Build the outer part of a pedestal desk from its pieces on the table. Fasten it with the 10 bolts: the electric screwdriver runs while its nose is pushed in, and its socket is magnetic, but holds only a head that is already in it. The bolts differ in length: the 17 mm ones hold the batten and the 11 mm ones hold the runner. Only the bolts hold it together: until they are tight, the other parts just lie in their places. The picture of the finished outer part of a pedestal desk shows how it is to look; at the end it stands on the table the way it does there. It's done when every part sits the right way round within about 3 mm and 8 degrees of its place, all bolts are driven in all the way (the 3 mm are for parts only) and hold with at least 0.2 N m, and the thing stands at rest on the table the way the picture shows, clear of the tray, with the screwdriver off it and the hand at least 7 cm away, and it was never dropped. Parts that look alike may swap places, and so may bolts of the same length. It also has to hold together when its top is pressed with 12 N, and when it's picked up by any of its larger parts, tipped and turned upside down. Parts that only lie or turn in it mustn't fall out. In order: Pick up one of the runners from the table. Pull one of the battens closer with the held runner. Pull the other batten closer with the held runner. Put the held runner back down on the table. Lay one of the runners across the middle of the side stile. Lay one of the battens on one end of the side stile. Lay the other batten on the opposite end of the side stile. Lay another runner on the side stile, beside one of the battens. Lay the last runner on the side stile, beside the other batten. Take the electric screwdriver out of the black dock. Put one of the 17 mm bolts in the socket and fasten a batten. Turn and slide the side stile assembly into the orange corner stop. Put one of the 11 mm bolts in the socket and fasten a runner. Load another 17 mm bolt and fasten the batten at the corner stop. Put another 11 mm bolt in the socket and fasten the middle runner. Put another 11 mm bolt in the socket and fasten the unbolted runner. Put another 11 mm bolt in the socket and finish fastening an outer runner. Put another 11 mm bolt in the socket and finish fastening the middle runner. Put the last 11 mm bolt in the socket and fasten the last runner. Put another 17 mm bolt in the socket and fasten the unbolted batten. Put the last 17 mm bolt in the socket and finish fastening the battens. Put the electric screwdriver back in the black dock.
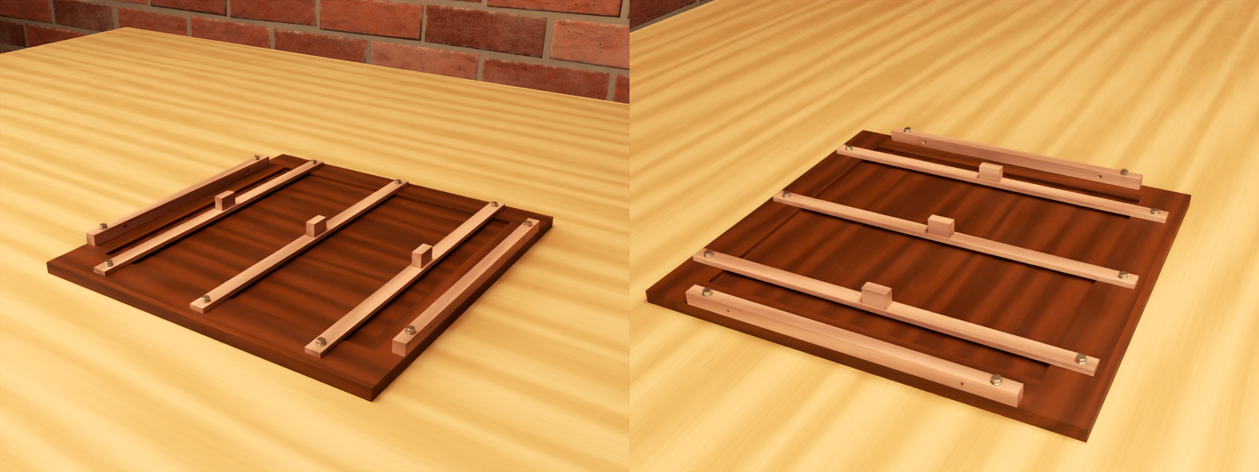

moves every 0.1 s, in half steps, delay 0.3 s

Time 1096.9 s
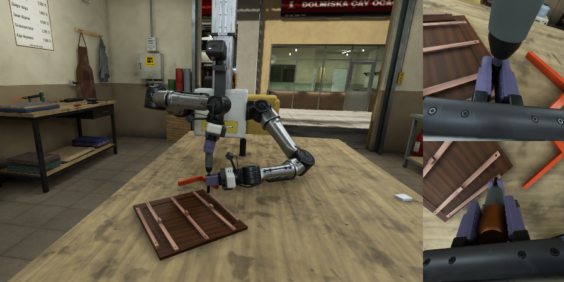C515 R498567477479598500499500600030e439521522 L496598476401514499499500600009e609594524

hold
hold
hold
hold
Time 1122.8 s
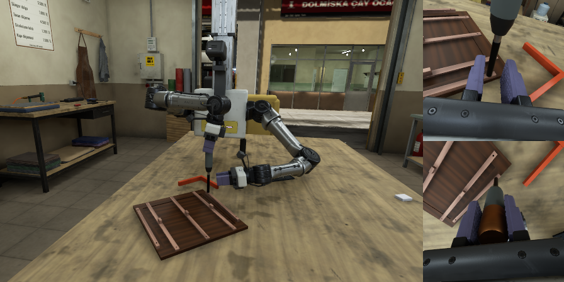C515 R498567477479598500495499600030e439522522 L507597477401514499499500600024e618593527

R501500499499444499500
R501500499499458499500
R501500499499474499500
hold
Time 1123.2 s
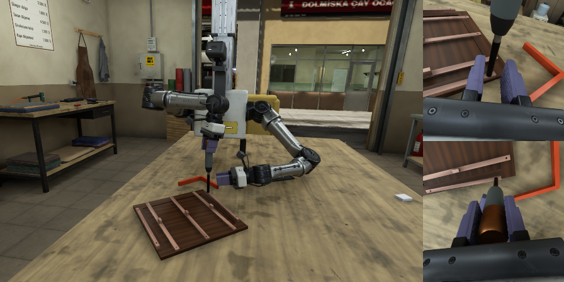C515 R498567476483598489445499583030e436522522 L507597477401514499499500600024e618593527

hold
hold
hold
hold
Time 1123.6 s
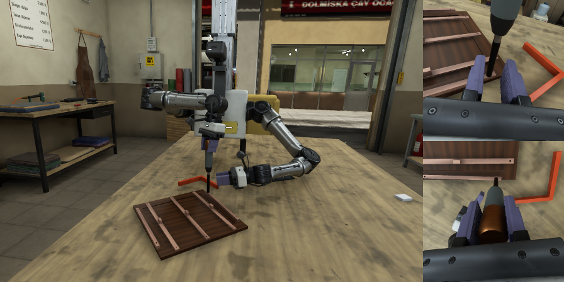C515 R498567476484598487435500576030e435523523 L507597477401514499499500600024e618593527

hold
hold
hold
hold
hold
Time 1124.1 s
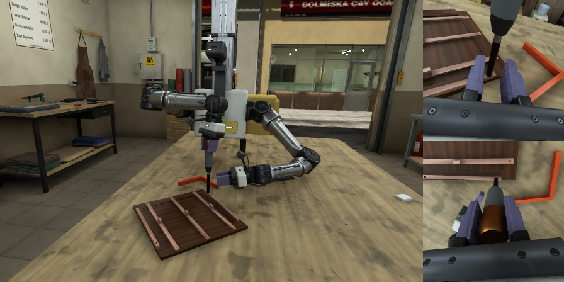C515 R498567476484598487436500576030e435523523 L507597477401514499499500600024e618593527

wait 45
L506496500
L514492499496500499500
L527484500491502498500
L538478499486504495500
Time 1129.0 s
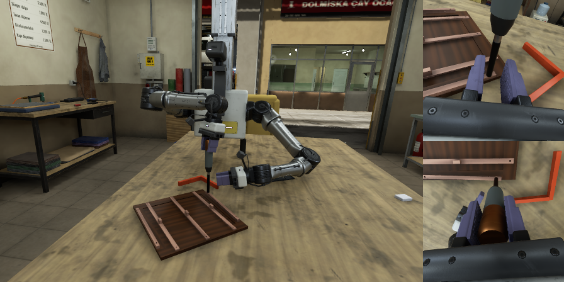C515 R498567476484598487436500576030e435523523 L508597477401514499499500600024e618593527

L544474493474506490500
L543476487461510487500
L536484481449514482500
L524494479438518477503e505470486
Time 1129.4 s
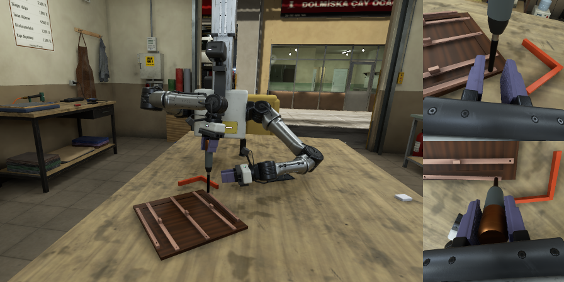C515 R498567476484598487436500576030e435523523 L514593476402518499501511599024e623589529

L513500474429522475500
L504506471426526475497
L501512469426530475500
L501512469428534473493
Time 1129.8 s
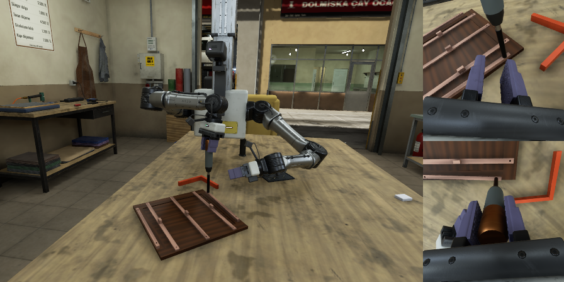C515 R498567476484598487436500576030e435522523 L520591472405533500518550585024e624583526

L502512470429538472500e477476472
L502512470430542473500
L501510469433546473500
L500512470435548471500
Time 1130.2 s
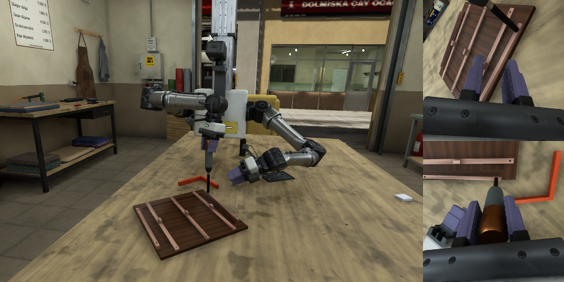C515 R498567476484598487436500576030e435522523 L520593466413550501546578542027e619580521

L501510469436550473500
L504512469440554474500
L504510469443558474500
L504508469444560472500e467468474
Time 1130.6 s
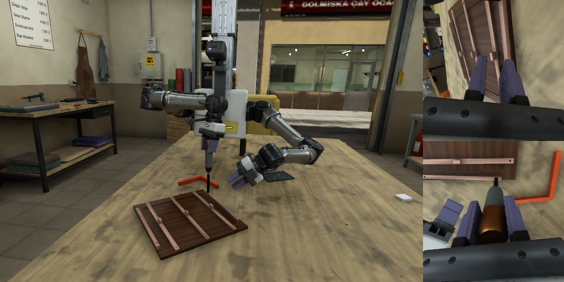C515 R498567476484598487436500576030e435522523 L520596460425566501565574485020e613576515

L502508470449562473500
L505508470452566473500
L502510470454568473500
L502508470457570473500
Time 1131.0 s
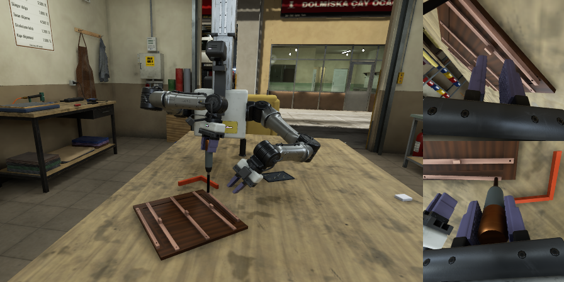C515 R498567476484598487436500576030e435522523 L521597453439580501558545433020e606571510

L502508470463572472500
L504508469466574472500
L504506469470576473500
L505506470473576473500e452466482
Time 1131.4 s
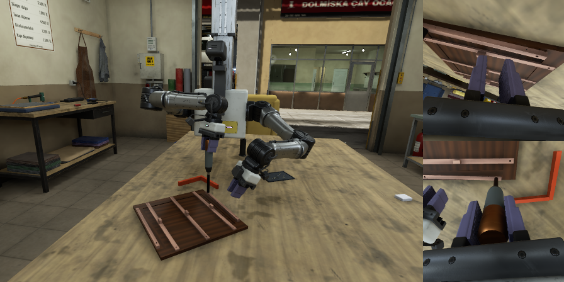C515 R498567476484598487436500576030e435522523 L522600447457590502521512403020e597566506

L505506470476578473500
L505506470480580474500
L504508471486578474500
L504510471487574475500
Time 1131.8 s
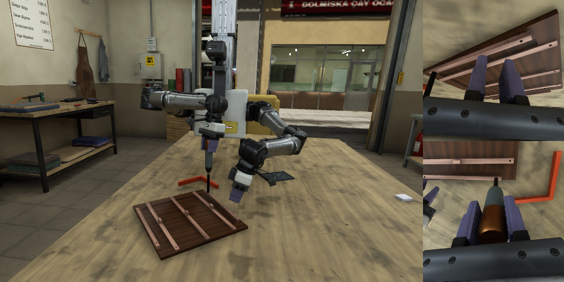C515 R498567476484598487436500576030e435523523 L523601441476597502467494406020e587559502

L505510473490566478500
L503512479495554482500
L502510486496536489500
L501510493498522493500
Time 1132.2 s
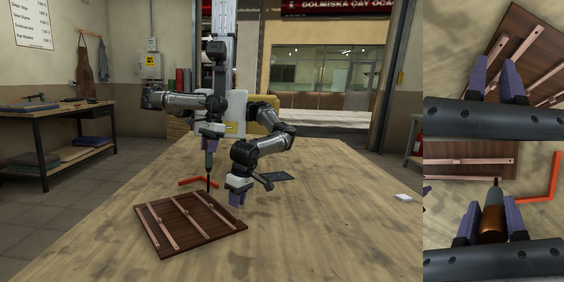C515 R498567476484598487436500576030e435523523 L524603435494600501423496436020e575556500

L503508497498510496500
L501504499
hold
hold
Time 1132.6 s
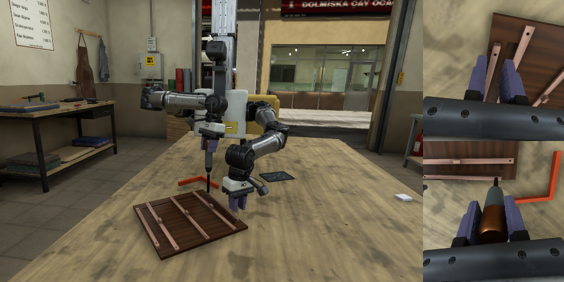C515 R498567476484598487436500576030e435523523 L524605433500600501413500452020e569555500

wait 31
L497504503
L495508509
L490514518
L486520525500502500500
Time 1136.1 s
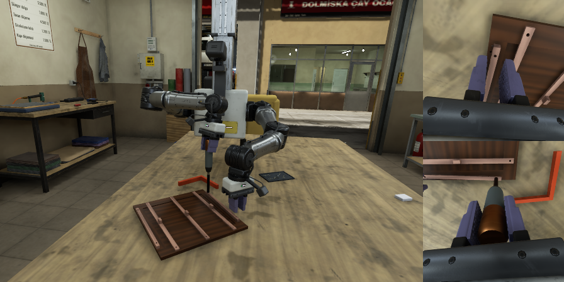C515 R498567476484598487436500576030e435523523 L524605433500600500413500451020e570556500

L484524524
L486524519e507508501
L492522512
L497518503
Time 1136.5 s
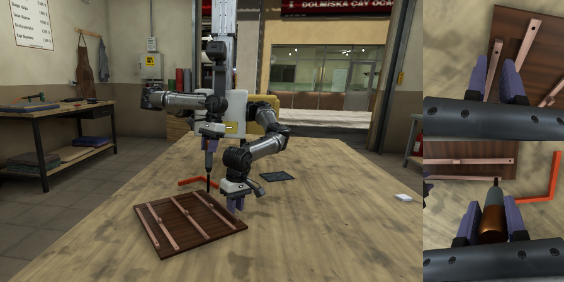C515 R498567476484598487436500576030e435522523 L522608437500600500412500452020e572558501

L500516500
L499512501
hold
hold
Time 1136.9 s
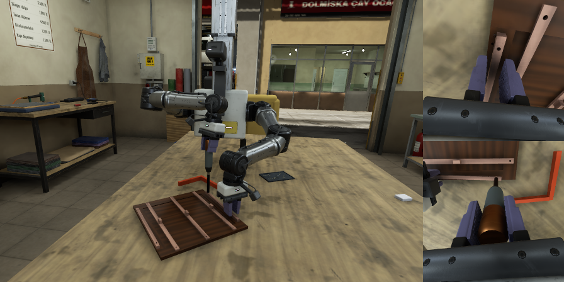C515 R498567476484598487436500576030e435523523 L520613439500600500412500452020e572560501

hold
hold
hold
L501500499500500500497
hold
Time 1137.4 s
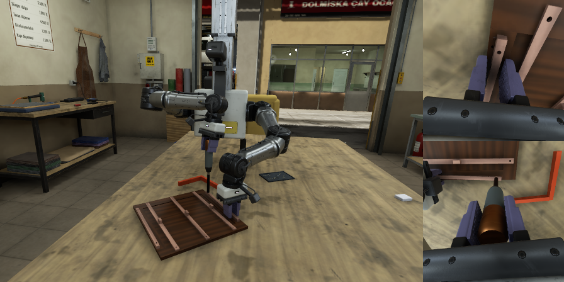C515 R498567476484598487436500576030e435523523 L520614439500600500412500452020e572560501

hold
L500500500500500500497
L500500500500500500497
L500500500500500500497
L500500500500500500497
L500500500500500500497
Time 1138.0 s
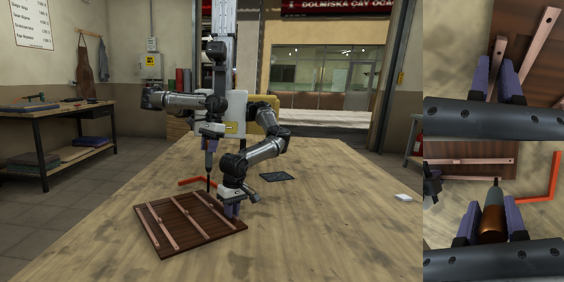C515 R498567476484598487436500576030e435523523 L520614439500600500412500452014e572560501

hold
L500500500500500500497
hold
hold
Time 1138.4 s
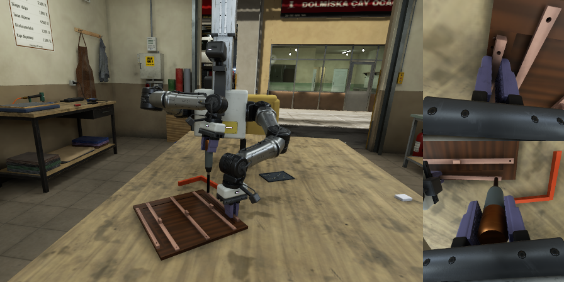C515 R498567476484598487436500576030e435523523 L520614439500600500412500452009e572560501

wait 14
L500498500
L500496500499500499500
hold
L500494500497500497500
L500494500
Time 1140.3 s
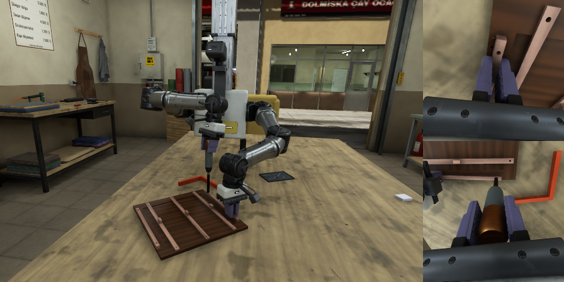C515 R498567476484598487436500576030e435523523 L520614439500600500412500452009e572560501

hold
hold
hold
hold
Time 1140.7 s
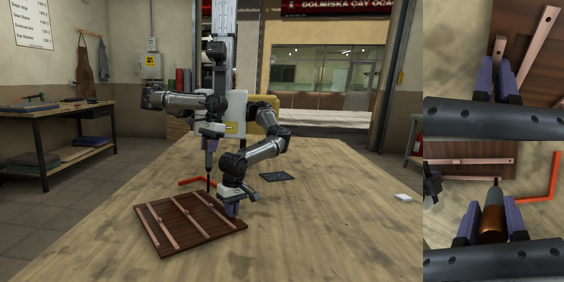C515 R498567476484598487436499576030e435523523 L520613439501600499412501452009e573560501

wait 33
L501498499
L501500499500500500500
L501500499501500501500
L501502499
hold
L501498499500500500511
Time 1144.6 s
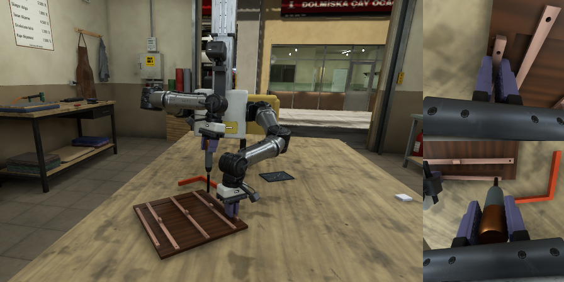C515 R498567476484598487436500576030e435523523 L520614439501600500412501452009e572560501

hold
hold
hold
hold
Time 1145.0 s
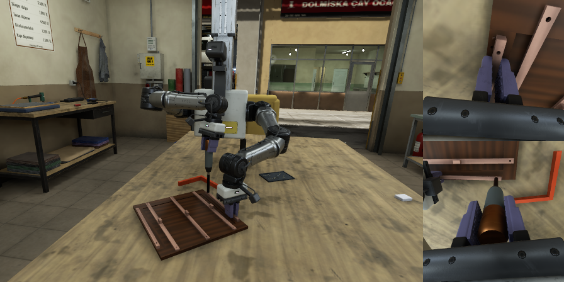C515 R498567476484598487436500576030e435523523 L520614439500600500412500452014e572560501

hold
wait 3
L500494500
L500486500
L500472500
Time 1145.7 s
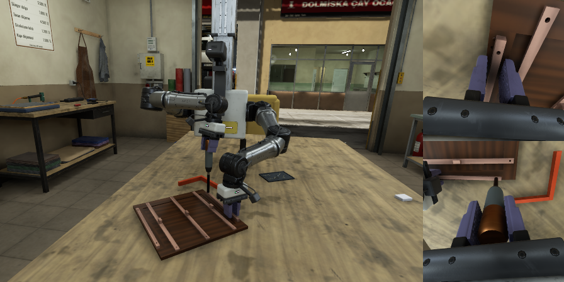C515 R498567476484598487436500576030e435523523 L520614439500600500412500452020e572560501

L500460500
L499460501
L499472501
L499486501
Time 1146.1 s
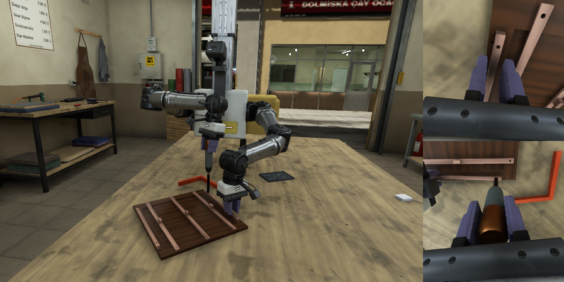C515 R498567476484598487436500576030e435523523 L520608439500600500412500452020e573558500

hold
hold
hold
hold
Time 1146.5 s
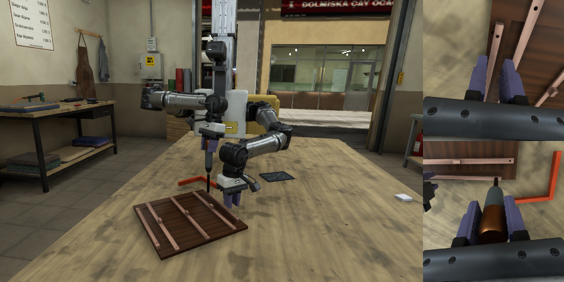C515 R498567476484598487436500576030e435523523 L520605439500600500412500452020e574556500

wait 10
R499500501497500497500
R492500509494500495500
R480502522484500485500
R470504537476500479500
R464508543472498475500 L500500500
R466512542473500476500
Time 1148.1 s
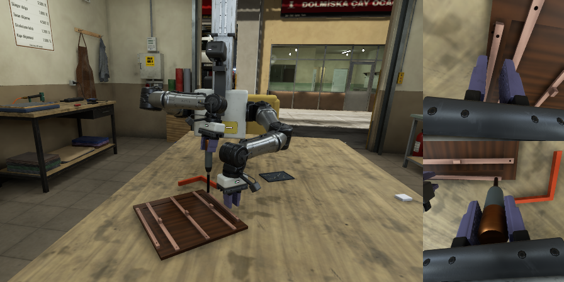C515 R497567477487598484436503576030e429523524 L520605439500600500412500452020e574556500

R466516539475500477500e416518541
R467518537475500477500
R464522538475500477500
R468518533478500480500
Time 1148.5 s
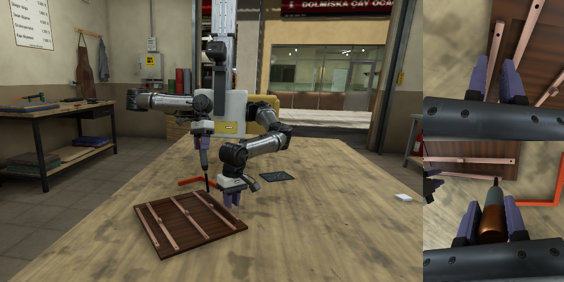C515 R490569486503593465438530573030e410526532 L520605439500600500412500452020e574556500

R481502521488500489500
R495488506
R501486499
hold
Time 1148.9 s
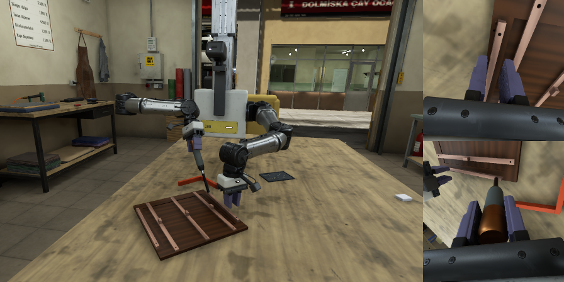C515 R483573493517584449444551566030e397532540 L520605439500600500412500452020e574556500

R500498500
R500498500499500499500
hold
hold
